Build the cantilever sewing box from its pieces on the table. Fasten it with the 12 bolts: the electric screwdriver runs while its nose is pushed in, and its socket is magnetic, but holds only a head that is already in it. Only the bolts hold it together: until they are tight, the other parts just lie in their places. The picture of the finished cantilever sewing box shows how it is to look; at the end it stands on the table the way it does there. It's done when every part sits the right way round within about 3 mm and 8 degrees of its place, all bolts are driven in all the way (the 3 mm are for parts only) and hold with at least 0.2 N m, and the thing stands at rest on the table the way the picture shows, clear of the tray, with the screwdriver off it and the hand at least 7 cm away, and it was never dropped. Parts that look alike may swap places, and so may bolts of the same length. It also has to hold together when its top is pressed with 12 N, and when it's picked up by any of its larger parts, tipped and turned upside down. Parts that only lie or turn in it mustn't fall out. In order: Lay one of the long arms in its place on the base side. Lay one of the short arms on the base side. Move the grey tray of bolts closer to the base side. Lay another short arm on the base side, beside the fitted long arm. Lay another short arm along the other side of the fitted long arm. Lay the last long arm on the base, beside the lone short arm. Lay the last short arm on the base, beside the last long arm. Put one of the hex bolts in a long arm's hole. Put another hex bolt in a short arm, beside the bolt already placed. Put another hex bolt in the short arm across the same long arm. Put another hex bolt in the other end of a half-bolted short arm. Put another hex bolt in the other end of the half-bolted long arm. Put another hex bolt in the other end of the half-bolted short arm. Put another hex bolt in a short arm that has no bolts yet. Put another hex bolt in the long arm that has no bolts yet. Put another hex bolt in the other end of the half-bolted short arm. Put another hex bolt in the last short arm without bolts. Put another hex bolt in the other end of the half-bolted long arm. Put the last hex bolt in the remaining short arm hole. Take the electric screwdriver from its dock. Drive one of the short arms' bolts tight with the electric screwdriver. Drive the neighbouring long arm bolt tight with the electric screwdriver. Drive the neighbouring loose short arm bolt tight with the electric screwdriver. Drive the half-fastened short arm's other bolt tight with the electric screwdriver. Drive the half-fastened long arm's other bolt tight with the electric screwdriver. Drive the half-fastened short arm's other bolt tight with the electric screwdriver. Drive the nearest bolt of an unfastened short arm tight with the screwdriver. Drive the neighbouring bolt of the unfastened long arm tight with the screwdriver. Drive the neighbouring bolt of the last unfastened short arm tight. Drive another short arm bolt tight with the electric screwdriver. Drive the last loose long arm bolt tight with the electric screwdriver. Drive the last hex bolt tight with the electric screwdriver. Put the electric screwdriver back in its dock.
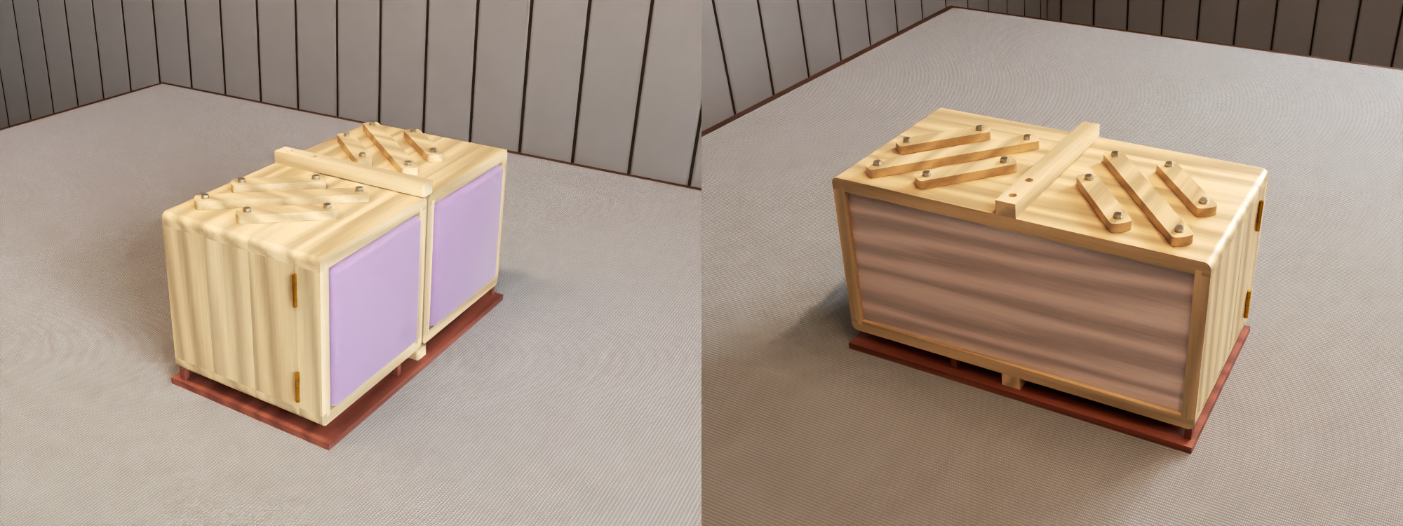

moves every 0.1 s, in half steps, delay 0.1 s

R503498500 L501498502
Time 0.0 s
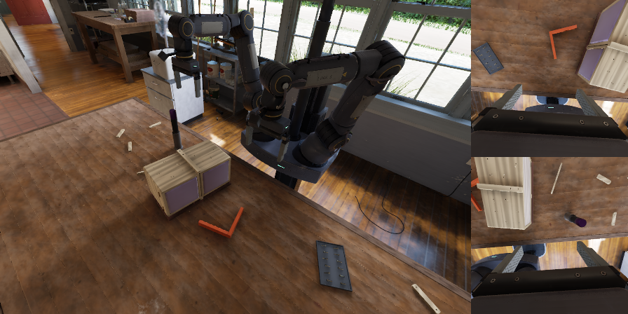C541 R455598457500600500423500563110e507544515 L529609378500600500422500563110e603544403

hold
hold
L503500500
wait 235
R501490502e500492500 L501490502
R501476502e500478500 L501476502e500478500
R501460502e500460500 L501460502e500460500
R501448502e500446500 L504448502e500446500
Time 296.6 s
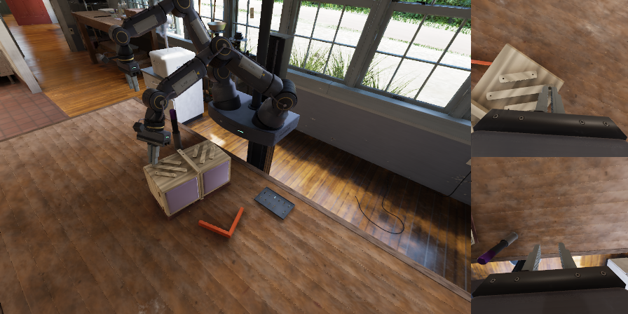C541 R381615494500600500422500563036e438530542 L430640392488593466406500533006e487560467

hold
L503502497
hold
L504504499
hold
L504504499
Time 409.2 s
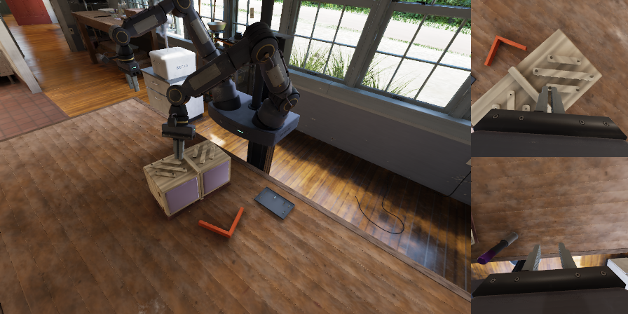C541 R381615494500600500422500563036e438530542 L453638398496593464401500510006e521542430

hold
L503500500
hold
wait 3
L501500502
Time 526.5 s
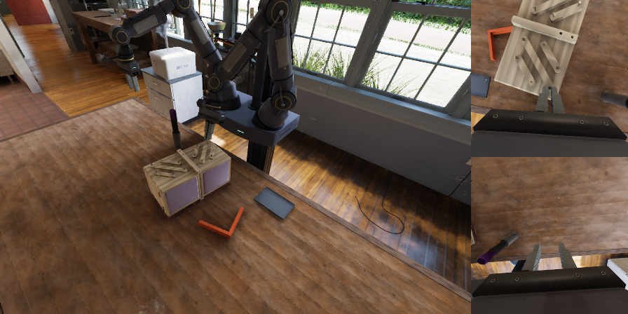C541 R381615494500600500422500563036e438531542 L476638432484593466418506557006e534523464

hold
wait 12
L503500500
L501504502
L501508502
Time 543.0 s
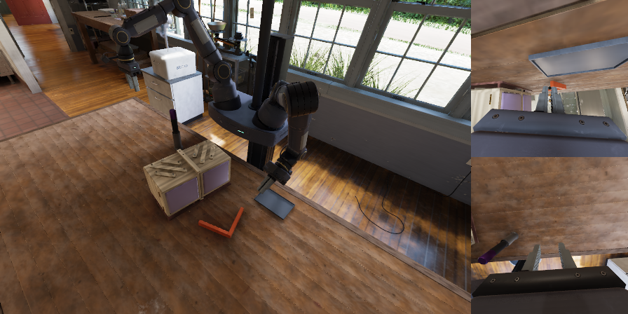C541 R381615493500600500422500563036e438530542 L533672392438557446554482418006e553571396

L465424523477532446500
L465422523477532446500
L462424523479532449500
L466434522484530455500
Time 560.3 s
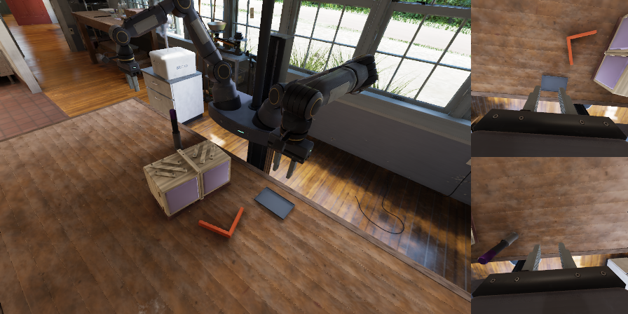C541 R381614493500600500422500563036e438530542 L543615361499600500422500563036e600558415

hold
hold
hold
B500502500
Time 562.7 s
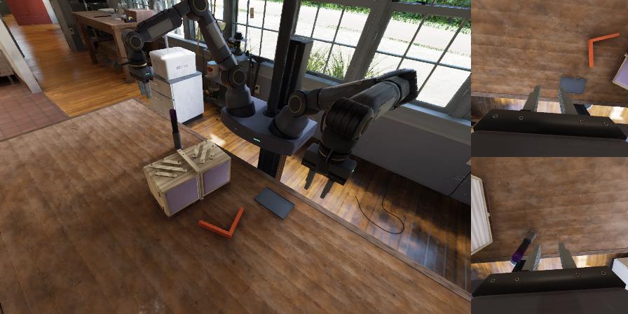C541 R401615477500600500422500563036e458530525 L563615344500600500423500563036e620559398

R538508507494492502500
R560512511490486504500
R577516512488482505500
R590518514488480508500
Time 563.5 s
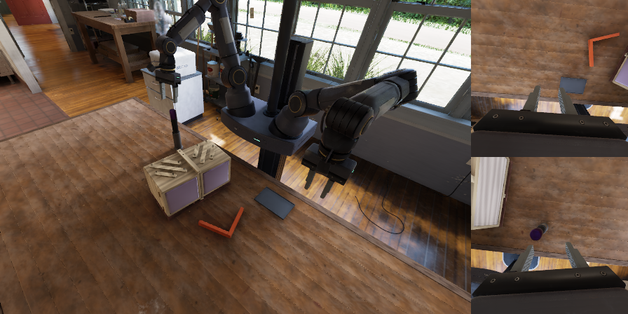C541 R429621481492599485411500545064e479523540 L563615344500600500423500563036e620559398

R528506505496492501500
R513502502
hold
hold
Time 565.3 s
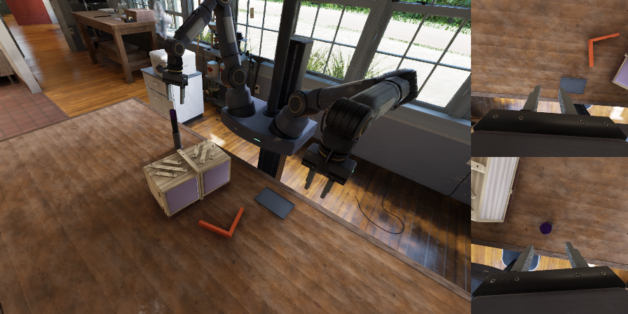C541 R433623480493598483409500542064e480523541 L563615344500600500423500563036e620559398

R492548470
R491558465
R492558467
R492550475498502501500
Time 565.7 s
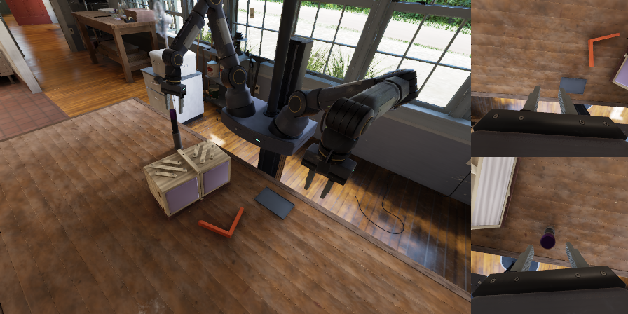C541 R431634473493598483409500542064e469526533 L563615344500600500423500563036e620559398

R495544486
R498540494
R499534498
R501528502
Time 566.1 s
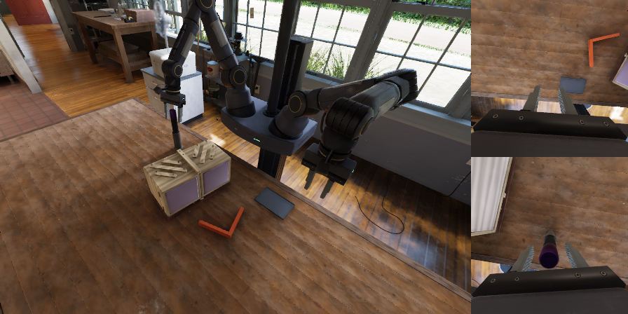C541 R430642471492598483409500542064e463528529 L563615344500600500423500563036e620559398

hold
R500504503
hold
R500498503500500500460
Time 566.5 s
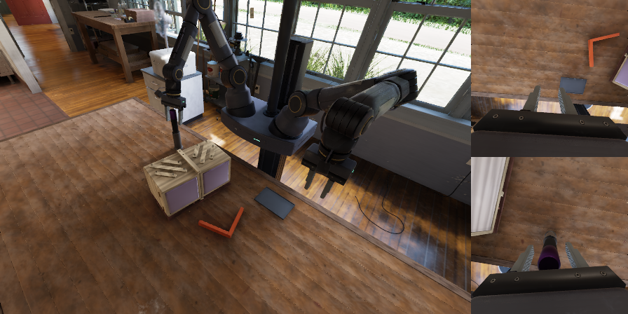C541 R430645471492598483409500542064e461529527 L563615344500600500423500563036e620559398

R501498502500500500460
R501498502500500500460
R501500502500500500460
R500500503500500500460
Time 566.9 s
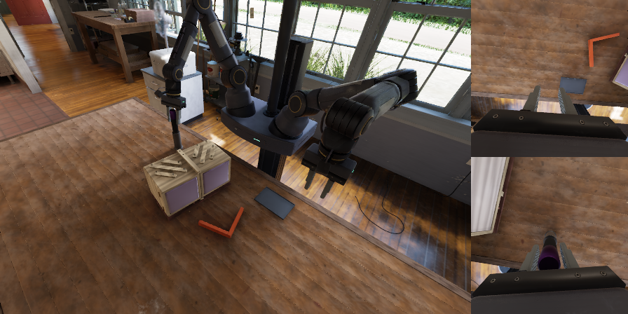C541 R430644471492598483409500542030e461529527 L563615344500600500423500563036e620559398

R501500502500500500490
R501500502500498500490
R501500502500500500490
hold
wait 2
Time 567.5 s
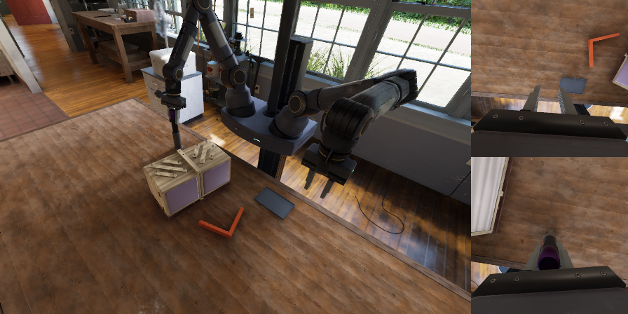C541 R430644471492598483409500542029e461529527 L563615344500600500423500563036e620559398

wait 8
R501498502 L501496502
R501486502e497488503 L501486502e499488498
R501468502e497470503 L500468503e499470498
R500450503e497454500 L500452503e499454498
R500446503e499448498 L501448504e499448498
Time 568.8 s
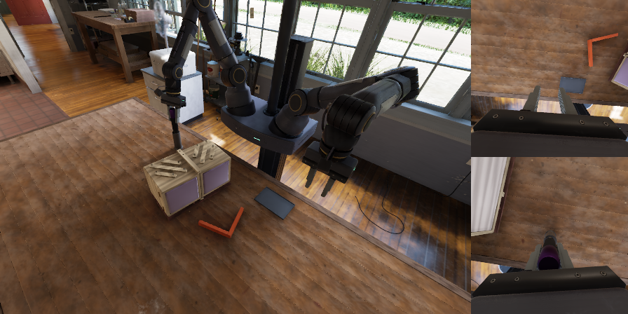C541 R430642471492598483409500542029e461526527 L563612344500600500423500563036e620556398

R498450501e497450497 L501452502e500452497
R500460500e497460497 L501462502e500462497
R501478502 L501480502
hold
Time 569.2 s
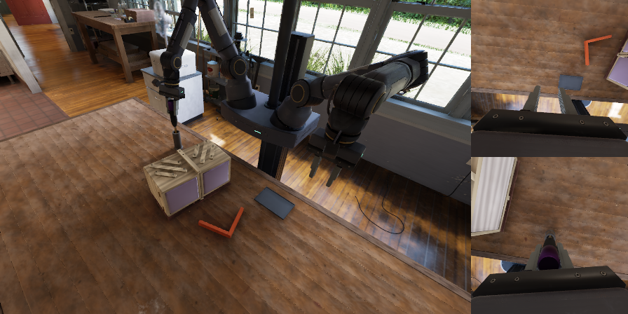C541 R430632471492598483409500542029e461516527 L563602344500600500423500563036e620546398

hold
hold
hold
hold
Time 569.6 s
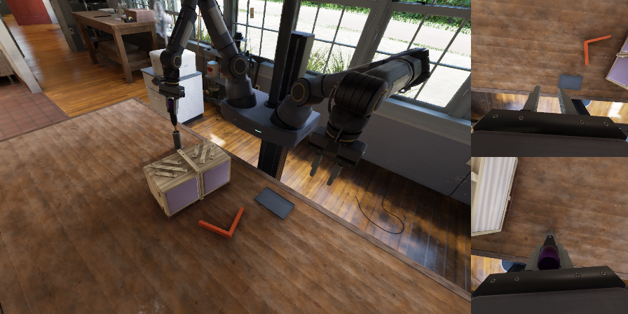C541 R430631471492598483409500542029e461516527 L563601344500600500423500563036e620546398

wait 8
R501486502
R501470502
R502444496
R499420487
R502414466
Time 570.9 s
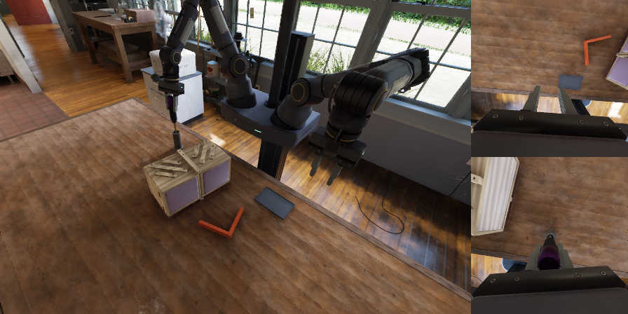C541 R430623470492598483409500542029e467513531 L563601344500600500423500563036e620546398

R507418441
R511432418
R512446407
R511456400
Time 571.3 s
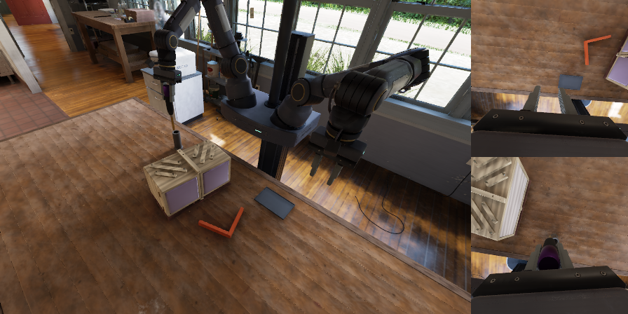C541 R431609459492598484409500542029e467513530 L563601344500600500423500563036e620546398

R511462397
R509468399
R512470399
R511470400
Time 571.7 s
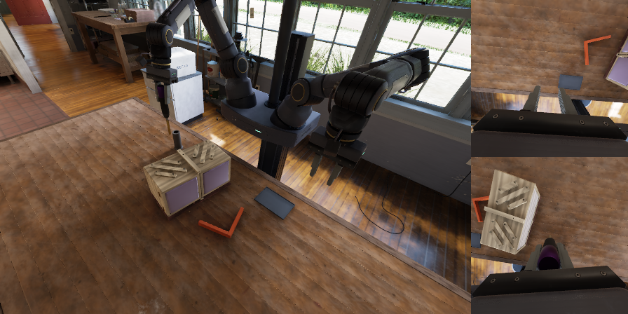C541 R433601435492598484409500542029e460517513 L563601344500600500423500563036e620546398

R511468397
R511470394
R511476397
R512484404
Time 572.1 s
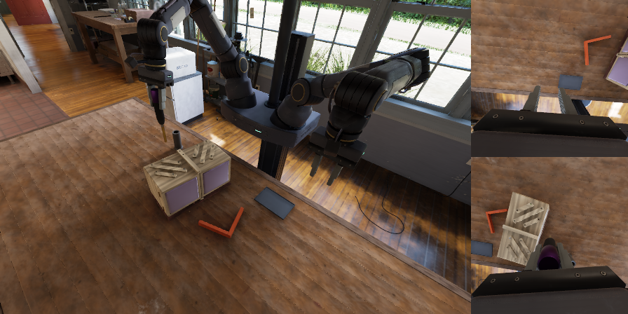C541 R435596416492598484409500542029e458521500 L563601344500600500423500563036e620546398

R509494420
R506504447
R503512473
R500512494
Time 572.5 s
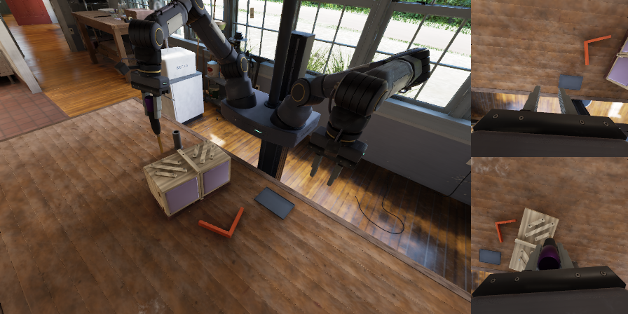C541 R438595398492598484409500542029e458528484 L563602344500600500423500563036e620546398

hold
hold
hold
hold
hold
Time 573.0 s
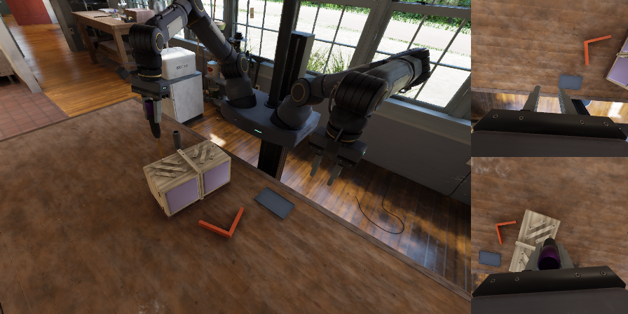C541 R438597397492598483409500542029e458528484 L563601344500600500423500563036e620546398

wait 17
R498500504
R500508506
R498514507
R498514507
R500510506
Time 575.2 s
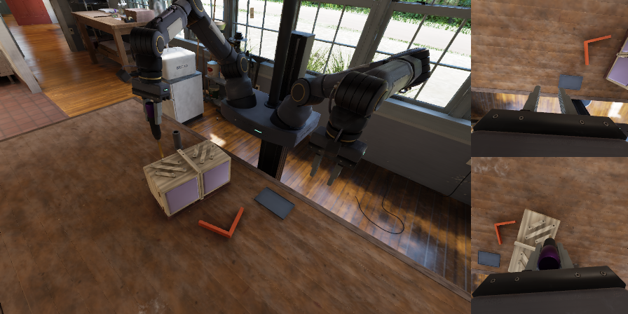C541 R437599398492598483409500542029e457528484 L563601344500600500423500563036e620546398

R501502504500498500500
hold
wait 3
R500500503
R500504503
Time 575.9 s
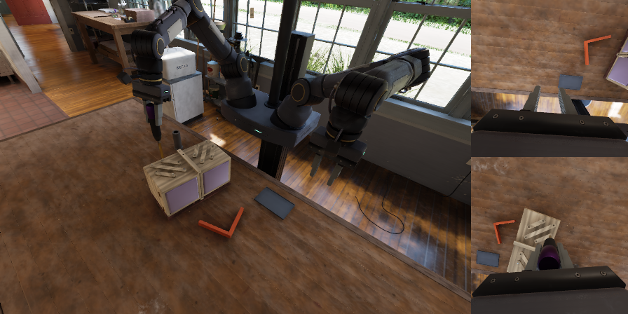C541 R437600398492598483409500542029e457528484 L563601344500600500423500563036e620546398

R500508503
R500510503
R501510504
R501512504
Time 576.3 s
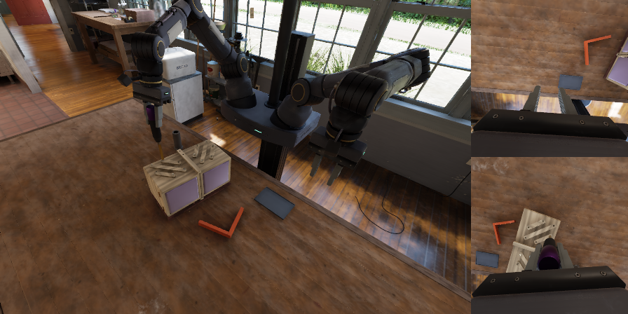C541 R437602398492598483409499542029e457529484 L563601344500600500423500563036e620546398

R501510504499500498500
hold
hold
R501506502
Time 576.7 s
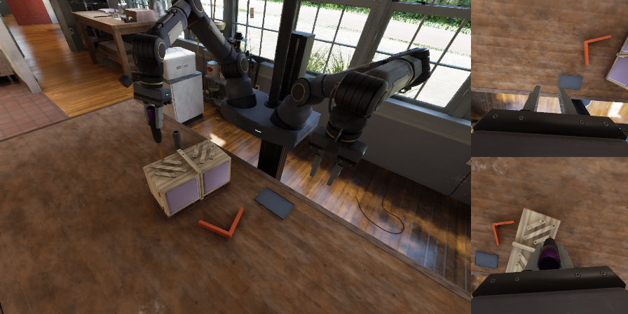C541 R437602398492598483409500542029e457529484 L563601344500600500423500563036e620546398

R501508502
hold
R501508504
R501510504
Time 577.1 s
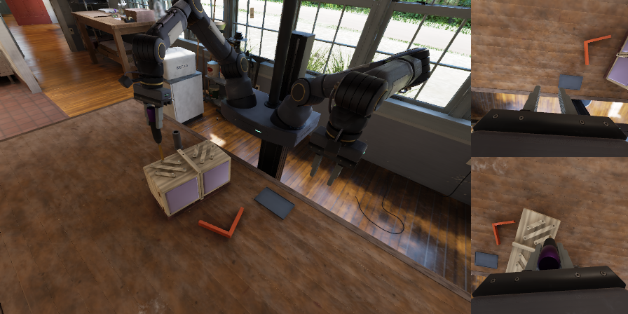C541 R437603398492598483409499542029e457529484 L563601344500600500423500563036e620546398

hold
hold
hold
R500508503
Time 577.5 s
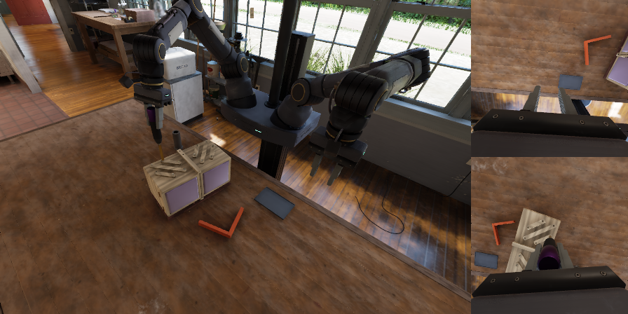C541 R438603398491598483409499542029e457529484 L563601344500600500423500563036e620546398

hold
R500510503
hold
hold
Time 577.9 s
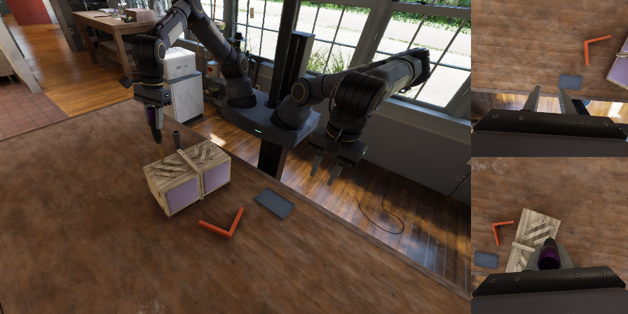C541 R437603398492598483409500542029e457529484 L563601344500600500423500563036e620546398

hold
hold
hold
hold
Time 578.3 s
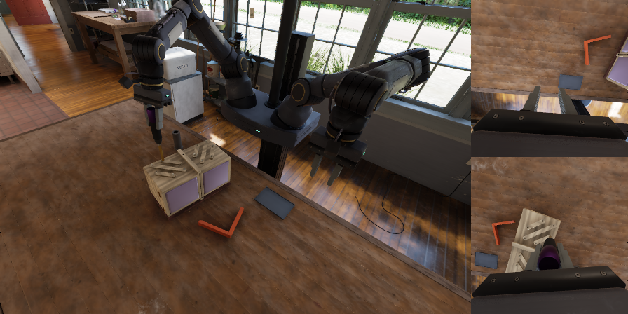C541 R437603398492598483409500542029e457529484 L563601344500600500423500563036e620546398

R503510503
hold
hold
R500508503
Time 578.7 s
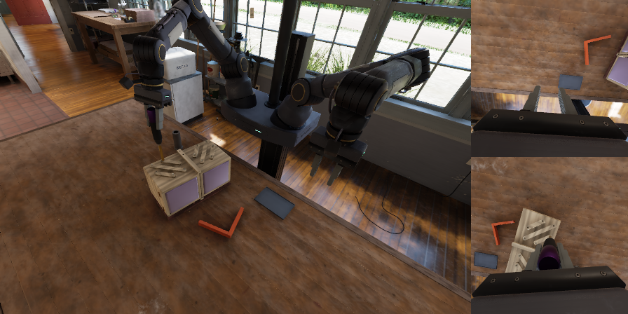C541 R438604398491598483409499542029e457529484 L563601344500600500423500563036e620546398

hold
hold
hold
hold
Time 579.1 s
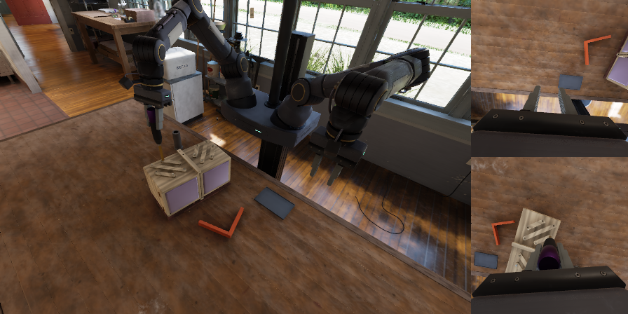C541 R437604398492598483409500542029e457529484 L563601344500600500423500563036e620546398

R501510504
hold
hold
hold
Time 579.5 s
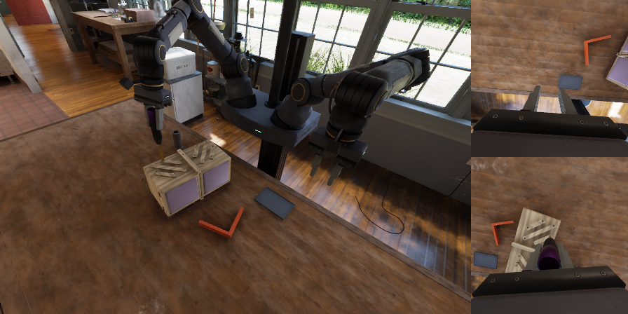C541 R437604398492598483409500542029e457529484 L563601344500600500423500563036e620546398

hold
hold
R501510502
hold
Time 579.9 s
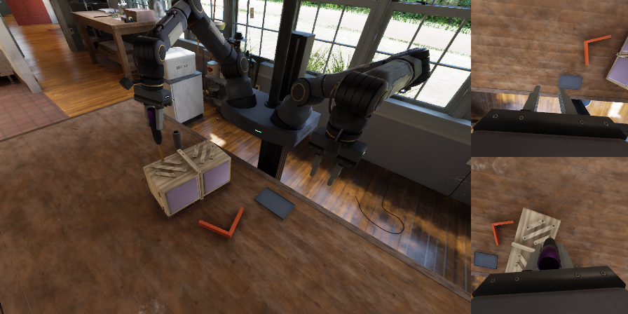C541 R437604398492598483409500542029e456529484 L563601344500600500423500563036e620546398

hold
hold
hold
R501510504
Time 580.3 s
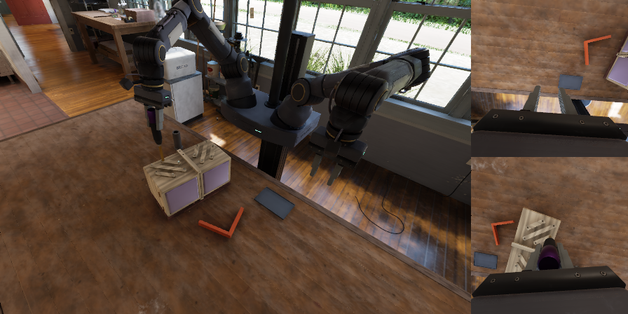C541 R437604398492598483409499542029e457529483 L563601344500600500423500563036e620546398

hold
hold
hold
hold
